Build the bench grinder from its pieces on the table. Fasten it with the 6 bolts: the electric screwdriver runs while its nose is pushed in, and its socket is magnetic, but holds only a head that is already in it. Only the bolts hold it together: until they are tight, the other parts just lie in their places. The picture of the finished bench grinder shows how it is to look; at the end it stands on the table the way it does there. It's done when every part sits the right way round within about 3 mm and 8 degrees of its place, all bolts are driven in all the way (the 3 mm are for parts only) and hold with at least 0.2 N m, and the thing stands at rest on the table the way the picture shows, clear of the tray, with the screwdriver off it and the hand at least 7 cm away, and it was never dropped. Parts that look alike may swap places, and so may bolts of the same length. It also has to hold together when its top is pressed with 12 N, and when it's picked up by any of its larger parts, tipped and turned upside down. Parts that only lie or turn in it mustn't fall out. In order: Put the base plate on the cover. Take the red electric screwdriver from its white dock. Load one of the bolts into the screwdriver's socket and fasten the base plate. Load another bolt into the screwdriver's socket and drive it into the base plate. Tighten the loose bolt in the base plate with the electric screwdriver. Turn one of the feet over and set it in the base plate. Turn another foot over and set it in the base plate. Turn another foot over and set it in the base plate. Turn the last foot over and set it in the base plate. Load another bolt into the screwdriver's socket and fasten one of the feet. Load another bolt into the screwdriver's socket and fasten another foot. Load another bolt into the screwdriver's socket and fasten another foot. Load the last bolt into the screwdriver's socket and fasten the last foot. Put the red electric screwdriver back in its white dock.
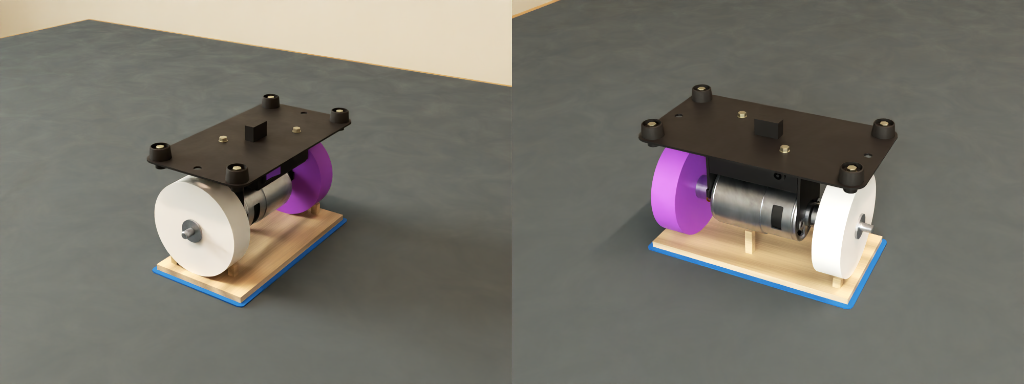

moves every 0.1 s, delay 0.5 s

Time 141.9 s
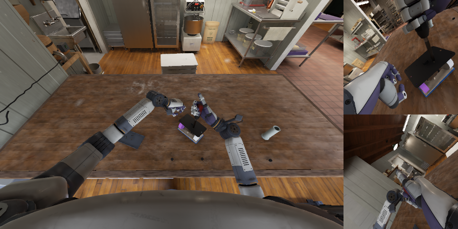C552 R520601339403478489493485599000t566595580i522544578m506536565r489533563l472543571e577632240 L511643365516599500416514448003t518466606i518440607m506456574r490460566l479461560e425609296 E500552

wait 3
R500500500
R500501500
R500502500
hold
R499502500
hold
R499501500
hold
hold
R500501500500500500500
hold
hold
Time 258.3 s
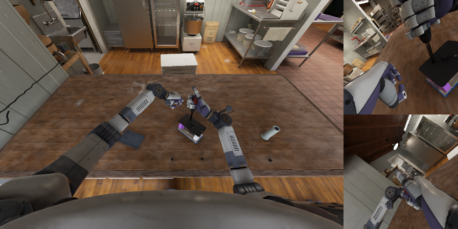C552 R516604354402481489492483598000t568594579i522541575m505533561r489531558l472541570e573631255 L508643380515599500415513449002t517466606i518440608m507457574r490460566l479461559e432602304 E500552

hold
hold
hold
hold
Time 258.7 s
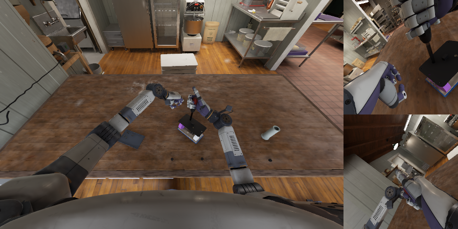C552 R516604354402481489492483598000t568594579i522541575m505533561r489531558l472541570e567632255 L508643380515599500415513449002t517466606i518440608m507457574r490460566l479461559e432602304 E500552

hold
hold
hold
hold
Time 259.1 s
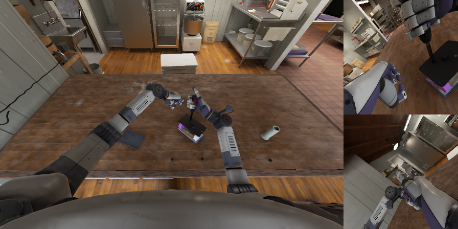C552 R516604354402481489492483598000t568594579i522541575m505533561r489531558l472541570e567632255 L508643380515599500415513449002t517466606i518440608m507457574r490460566l479461559e432602304 E500552

hold
hold
hold
hold
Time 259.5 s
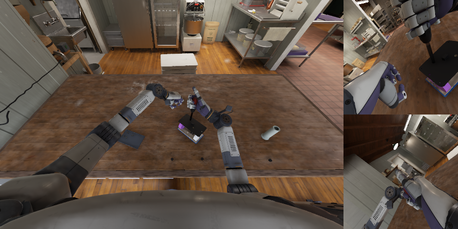C552 R516604354402481489492483598000t568594579i522541575m505533561r489531558l472541570e567632255 L508643380515599500415513449002t517466606i518440608m507457574r490460566l479461559e432602304 E500552

hold
hold
hold
hold
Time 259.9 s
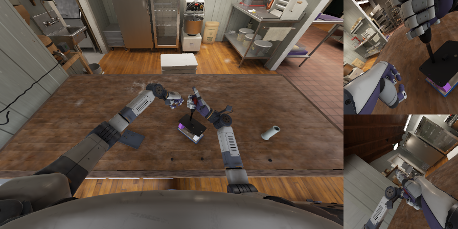C552 R516604354402481489492483598000t568594579i522541575m505533561r489531558l472541570e567632255 L508643380515599500415513449002t517466606i518440608m507457574r490460566l479461559e432602304 E500552

hold
hold
hold
hold
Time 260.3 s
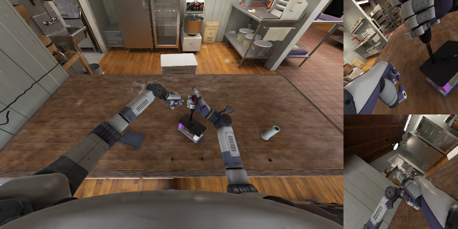C552 R516604354402481489492483598000t568594579i522541575m505533561r489531558l472541570e567632255 L508643380515599500415513449002t517466606i518440608m507457574r490460566l479461559e432602304 E500552

hold
hold
hold
hold
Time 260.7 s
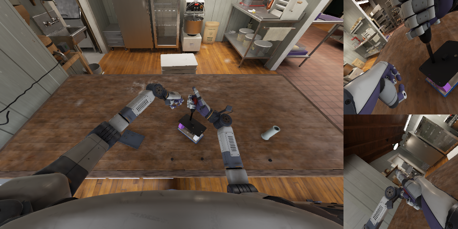C552 R516604354402481489492483598000t568594579i522541575m505533561r489531558l472541570e567632255 L508643380515599500415513449002t517466606i518440608m507457574r490460566l479461559e432602304 E500552

hold
R501500500 L501500498
R501496499e507499498 L501500495
R501490498e516498498 L502501489
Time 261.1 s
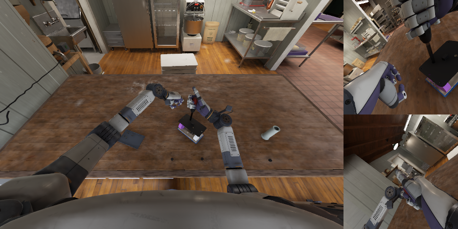C552 R516604354402481489492483598000t568594579i522541575m505533561r489531558l472541570e567632255 L508643380515599500415513449002t517466606i518440608m507457574r490460566l479461559e432602304 E500552

R501485495e522497497 L502501485
R503482486 L504500479
R504485477500500501500e515500481 L504498477
R507493471 L504500476
